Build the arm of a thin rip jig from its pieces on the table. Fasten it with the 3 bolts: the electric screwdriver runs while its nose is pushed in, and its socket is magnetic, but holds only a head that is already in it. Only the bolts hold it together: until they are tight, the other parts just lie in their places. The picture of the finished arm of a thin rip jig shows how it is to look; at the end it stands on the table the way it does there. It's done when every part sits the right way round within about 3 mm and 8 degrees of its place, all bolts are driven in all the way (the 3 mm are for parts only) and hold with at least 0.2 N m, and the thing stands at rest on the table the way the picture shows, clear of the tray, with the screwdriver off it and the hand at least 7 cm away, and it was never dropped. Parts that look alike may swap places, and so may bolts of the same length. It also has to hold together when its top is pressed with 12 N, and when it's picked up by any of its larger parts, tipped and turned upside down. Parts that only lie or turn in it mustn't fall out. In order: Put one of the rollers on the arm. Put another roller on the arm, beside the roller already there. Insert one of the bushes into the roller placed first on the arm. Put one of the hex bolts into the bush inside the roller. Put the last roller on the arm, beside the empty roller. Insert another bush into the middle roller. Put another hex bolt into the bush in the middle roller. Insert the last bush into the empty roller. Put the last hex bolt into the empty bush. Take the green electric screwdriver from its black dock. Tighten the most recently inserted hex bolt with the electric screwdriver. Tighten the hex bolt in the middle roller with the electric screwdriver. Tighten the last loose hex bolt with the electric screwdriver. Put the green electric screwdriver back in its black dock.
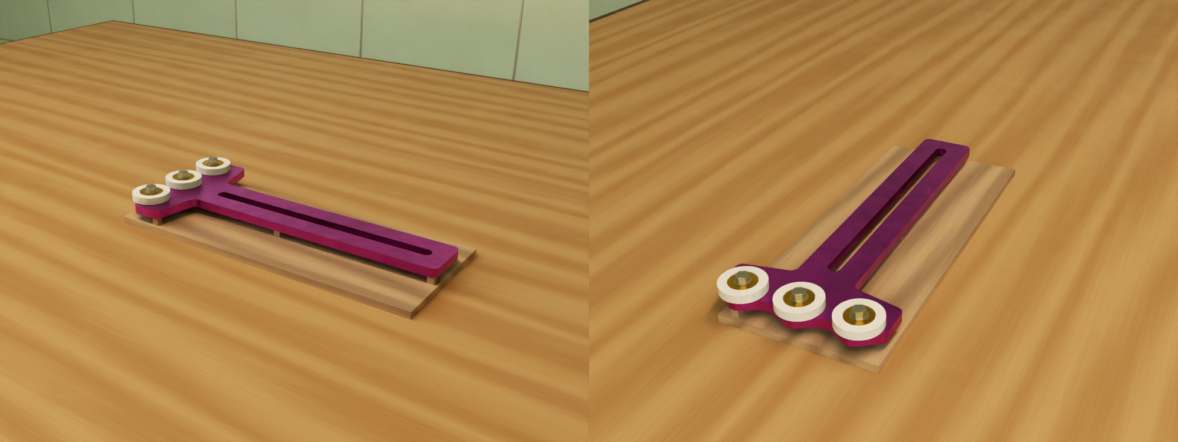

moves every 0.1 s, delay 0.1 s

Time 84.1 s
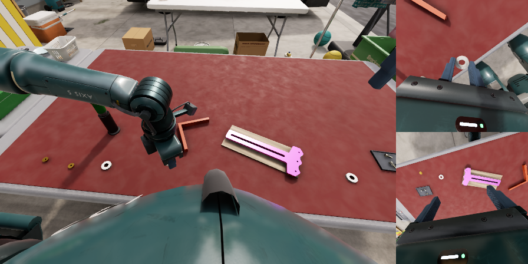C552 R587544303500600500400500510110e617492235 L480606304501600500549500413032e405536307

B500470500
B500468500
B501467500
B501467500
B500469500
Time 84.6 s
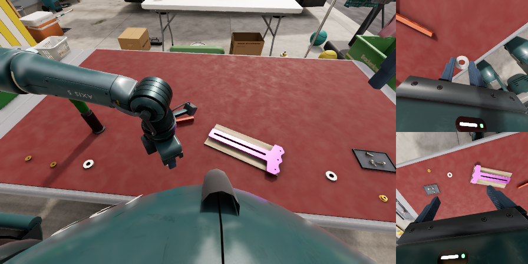C552 R587544303500600500400500510110e616492235 L480606304500600500549500413032e404536307

B500473499
B500477499
B500483500
B500490500
hold
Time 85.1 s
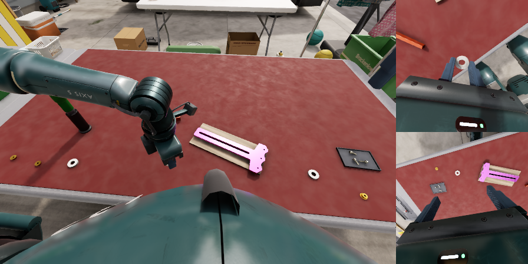C552 R587544303500600500400500510110e617492235 L480606304500600500549500413032e405536307

B501500500
B502499500
B503498500
B504497500
B505497500
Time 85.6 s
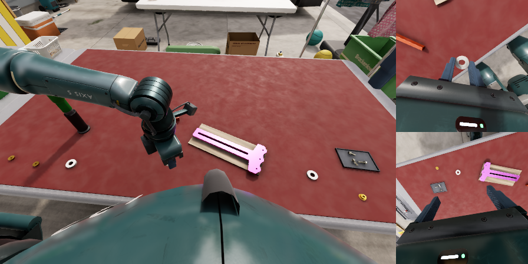C552 R587544303500600500400500510110e618492235 L480606304500600500549500413032e405536307

B506496500
B507496500
B508495500
B508495500
B508495500
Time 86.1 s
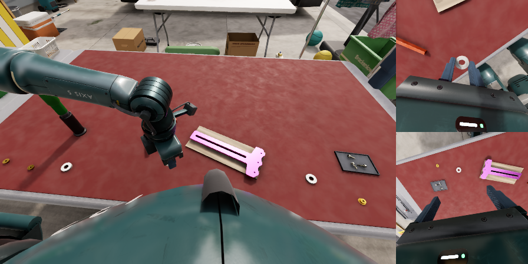C552 R587544303500600500400500510110e618492234 L480606304500600500549500413032e405536306

B508495500
B509494500
B509494500
B509495500
B509495500
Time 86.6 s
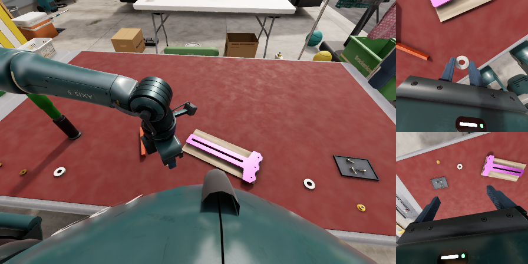C552 R587544303500600500400500510110e618492234 L480606304500600500549500413032e405536306

B508495500
B507495500
B506496500
B506497500
B505497500
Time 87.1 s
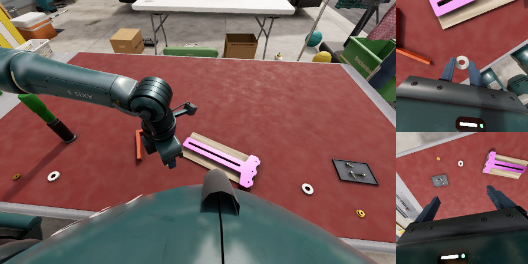C552 R587544303500600500400500510110e618492235 L480606304500600500549500413032e406536307

B504498500
B502498500
B501499500
hold
hold
hold
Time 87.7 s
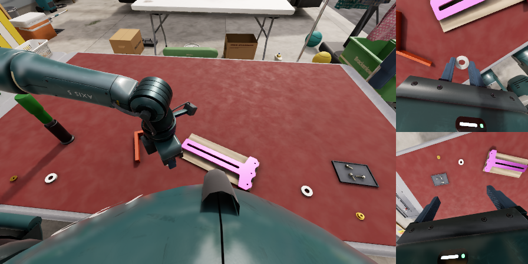C552 R587544303500600500400500510110e618492235 L480606304500600500549500413032e406536307

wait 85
R502500500500501500500
R504501499500502500500
R507501498501504500500
R510501497501505500500e502502491
R513502496501507500500
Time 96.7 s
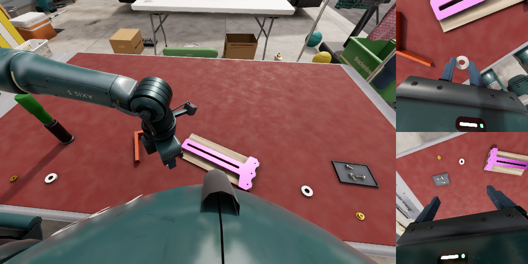C552 R589544303500600501401500514110e619493234 L480606304500600500549500413032e406536307

R515503496502508500500e504504488
R518504495502510501500e504505486
R520505493502511501500
R521507492502512502500e506509484
R521509491501512502500
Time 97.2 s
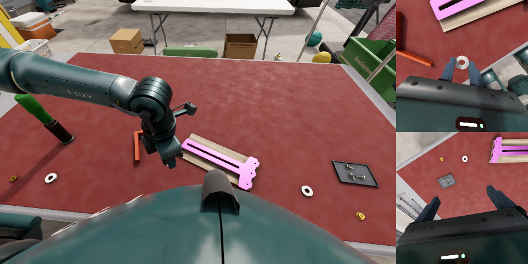C552 R599546300499600504405497531110e621496227 L480605304500600500549500413032e406536307

R521511491501513502500e506511483
R521514491501514503500
R520516490501514503500e506516482
R518518490501514504500
R515520490501513505500
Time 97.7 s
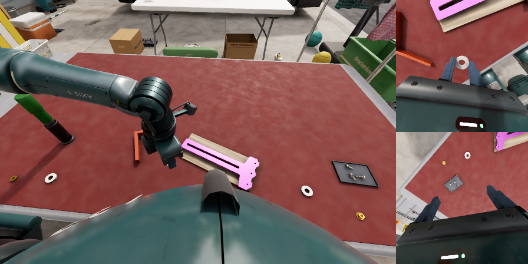C552 R610554295494600508416491554110e625504217 L480605304500600500549500413032e406536307

R513523492500513505500e508522487
R510525493500512505500e509525490
R506527495499512506500e508526492
R501528496499511506500e507526495
R498530499499510506500e507527498
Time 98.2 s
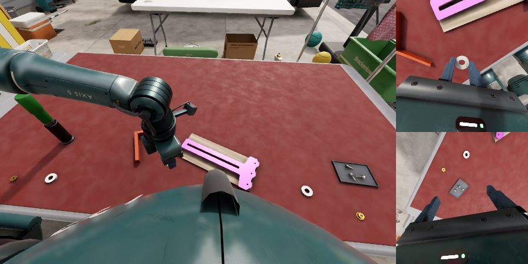C552 R615567291485598510433483572110e629516211 L480605304500600500549500413032e406536307

R494529501499508506500e507526501
R490529503498507505500e507526505
R487528505497506505500e506524508
R484527506497505504500e505522511
R483525507497504503500e504521512
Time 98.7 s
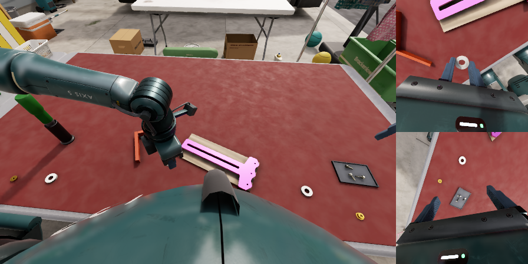C552 R610583292476597509446479581110e633530212 L480606304500600500549500413032e406536307

R482522508498503503500
R481521508497502502500
R480519508497501500500
R480518508497500499500
R482515507498500498500e502508518
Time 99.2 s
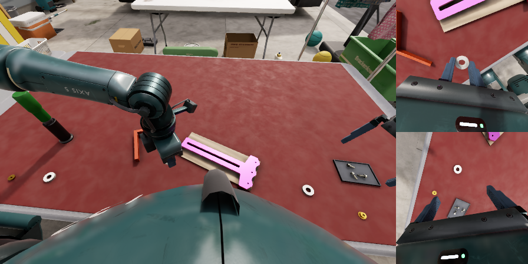C552 R600593297474596505450482585110e635537220 L480604304500600500549500413032e406535307

R485512506498500498500e501502517
R486511506498500497500e500499517
R488511505498500496500e500498517 Le500501500
R491509505499500495500e500496516
R493507504499500494500e500494515
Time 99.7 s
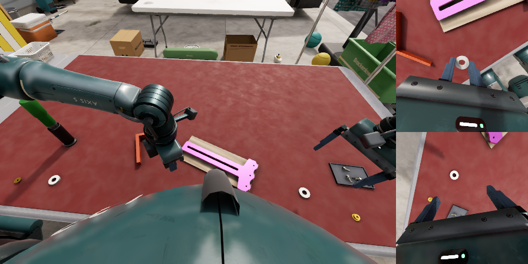C552 R592606300480598501449489585110e635545230 L480610304500600500549500413032e406540307

R495506503499501494500e500493513
R498505502500501495500e499492511 Le499503499
R500504502500500495500e499491509
R501503501500501495500e499491509
R502503501500501495500
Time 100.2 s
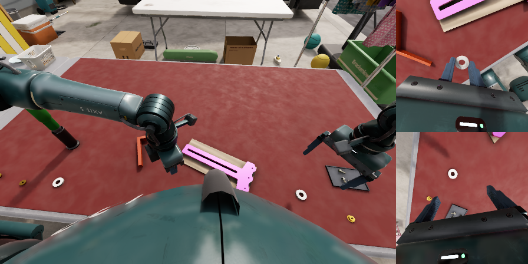C552 R591614301490600500449495586110e634546237 L480615304500600500549500413032e406545307

R502501501500501495500e499493507
R502501500499501496500 Le499503500
R503501501500500497500e498492505
R503501500500500497500 Le499504500
R502498501501501497500e498491503
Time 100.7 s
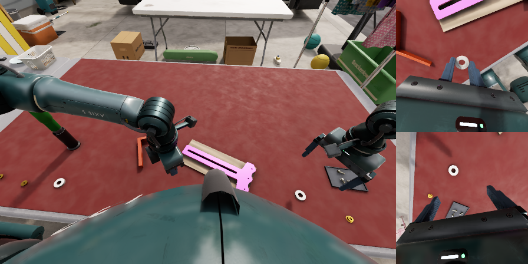C552 R592616302498600500450499586110e634545240 L480616304500600500549500413032e406547307

Le499503500
R501499501e498493501
R501501499 Le500503500
Re498495500
Le500502500
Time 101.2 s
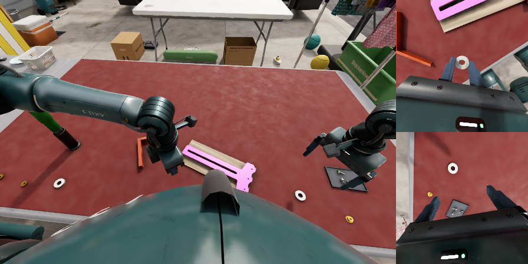C552 R593615302500600500451500587110e634542241 L480616304500600500549500413032e406545307

Re498496501
Le499503500
Re498496501
hold
hold
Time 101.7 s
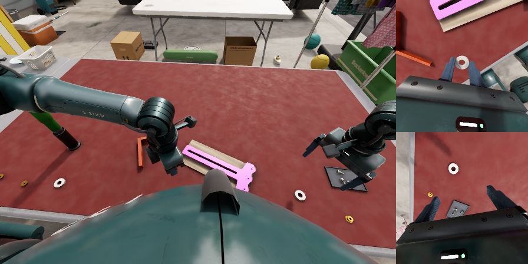C552 R593616302500600500451500587110e634544241 L480617304500600500549500413032e406548307

hold
hold
hold
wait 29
R499500501500502500460 L503500500
R495500504500506500460 L511502498
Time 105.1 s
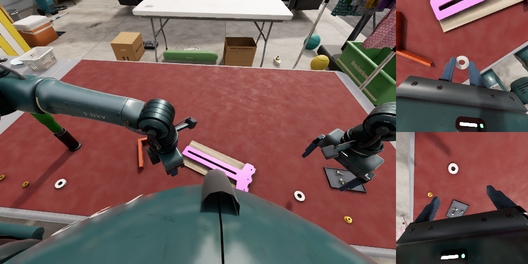C552 R593617302500600500451500587110e634544241 L480618304500600500549500413032e406547307

R490500508500511500460 L521504497
R485501511500517500460 L532506496
R482501513500522500460 L540508495
R481500514500523500468 L544509494
R482500512500522500500 L545510494
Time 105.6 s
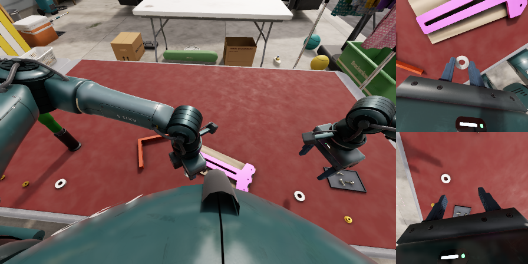C552 R585617307500600500479500598069e632545249 L496621302500600500549500413032e420551312

R484501510500519500500 L546510494500501499500
R487501509500515500500 L547511494
R491500506500511500500 L547510494
R494499504500507500500 L546509493e547506497
R497500502500503500500 L545508493
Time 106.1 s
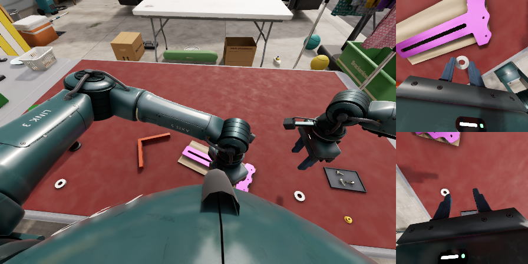C552 R578617312500600500508500600050e629546258 L521626298500600500549500413032e446557315

L540508494
L534508495
L525509497
L513511499
L503511500
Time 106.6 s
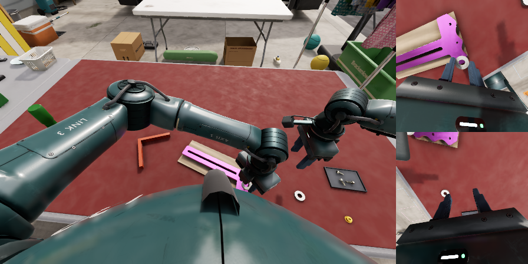C552 R578617312500600500509500600050e628546259 L539631296500600500548500412032e466560311

L500506500500501500500
hold
hold
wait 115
L499501500
L498506499
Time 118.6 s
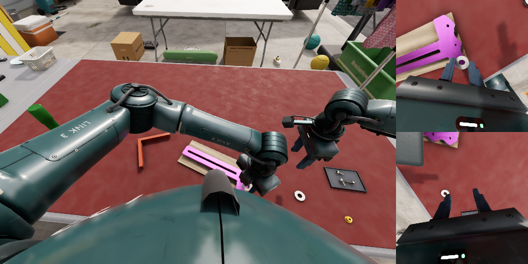C552 R578617312500600500509500600050e629546259 L539633296500600500548500412032e467562310

L497511499
L497511499
L498509499
L499507500
L500505500
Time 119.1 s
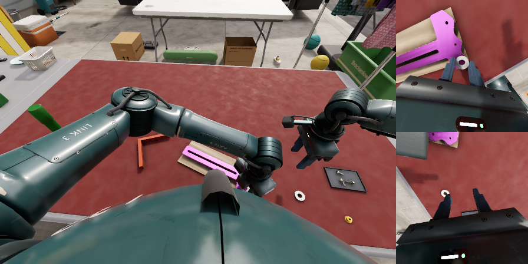C552 R578617312500600500509500600050e629546259 L538637296500600500548500412032e466564310

hold
L500501499500500500514
L500501500500500500509
hold
L500500500
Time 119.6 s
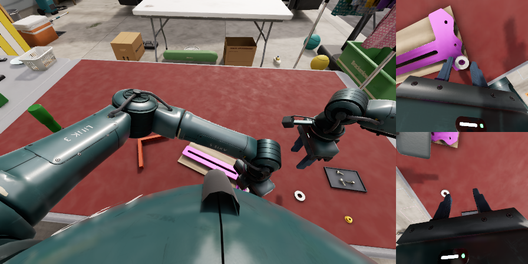C552 R578617312500600500509500600050e629546259 L538639295500600500548500412045e466564309

hold
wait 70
R500500499500500500504
R502503494500496500500e502496496 L500493501
R504507488500490500500 L499484501500500500511
R507513480500482500497 L487480501
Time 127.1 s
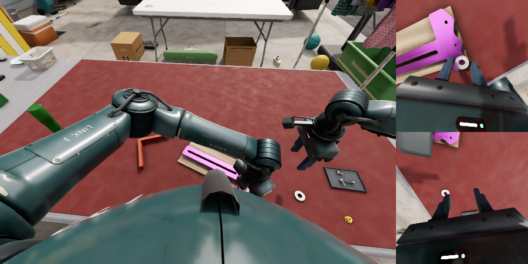C552 R578618311500600499507501600054e629546258 L538638296500600500548500412041e466564309

R509521471500476500500 L470482502
R510524467500473500500 L457489503
R511525465500472500500 L451496503
R509525473500478500500 L449500502
R505525484500487500500 L449501502
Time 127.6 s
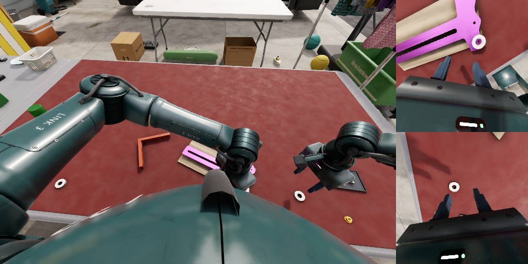C552 R583629296501600500463500593051e633547246 L521631297501600500548500412052e450559314

R502522493500494500500 L449502502
R500517499 L449502501
R500510500 L448502501
L447501502
L446500502e447488481
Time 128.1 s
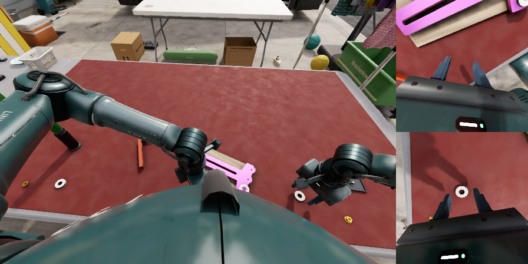C552 R584639292500600500452500588051e633550245 L494631297501600500548500412052e422556312

L447499502
L449499502
L449500503
L450500503
L449501503
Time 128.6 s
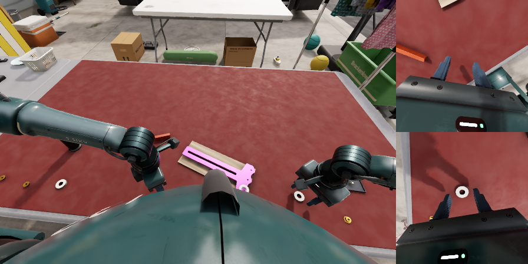C552 R585640292500600500452500588051e633550245 L465632299501600500548500412052e394551298

L448501503
L447501503
L447500503
L447500503
L448500502
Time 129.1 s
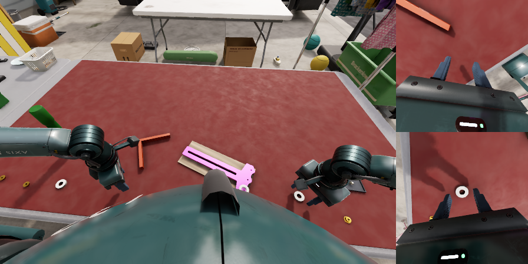C552 R585640292500600500452500588051e633550245 L437632300500600500548500412052e373546272

L448500503
L450501503
L448501503e493499462
L448501502
L448500502
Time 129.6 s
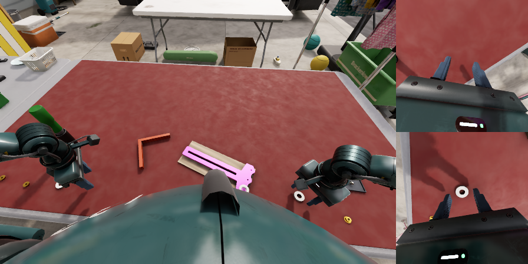C552 R584639292500600500452500588051e633550245 L408632301500600500548500412052e366543248

L450501502e499501477
Re500498502 L453503501
L462509501
R500500501 L474516502
L487518501
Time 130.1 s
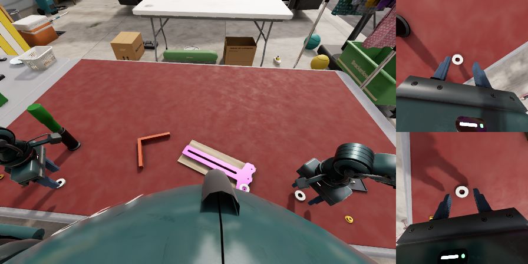C552 R584638292500600500452500588051e633548246 L382632302500600500548500412052e366541238

L496514500
L500508499
L500504500
L500501500
hold
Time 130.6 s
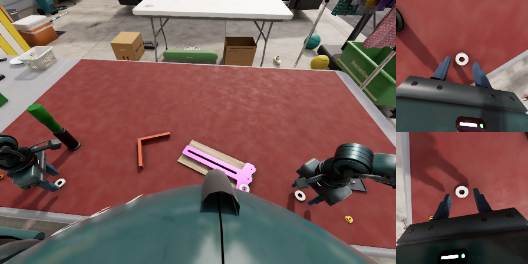C552 R585638292500600500452500588051e633549246 L379639302500600500548500412052e366542241

hold
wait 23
R500500500500500500490
R500505500
R501511500
R501513500
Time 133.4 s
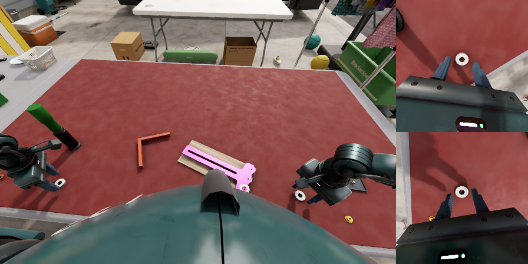C552 R585639292501600500452500588041e633549246 L379639302499600500548500412052e366542241

R500510500
R500507500
R500505500
hold
R500502500
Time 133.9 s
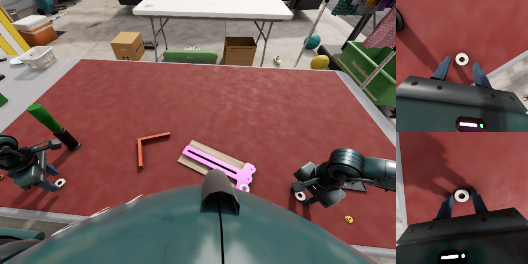C552 R585644292501600500452500588041e632551248 L379639302499600500548500412052e366542241

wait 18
R500501500
R500499500
R500498500
hold
R500499500
hold
hold
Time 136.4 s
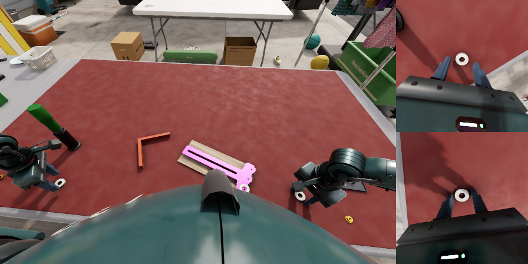C552 R585643292501600500452500588041e632550247 L379639302499600500548500412052e366542241

hold
hold
hold
R500499500
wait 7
R500500500500500500479
hold
hold
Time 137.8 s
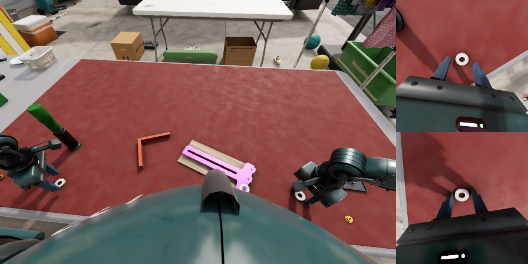C552 R585643292501600500452500588039e632550247 L379639302499600500548500412052e366542241

hold
hold
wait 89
R500496500 L500496500
R500487500 L500487500
R497477502498501503500 L507480501502501497497
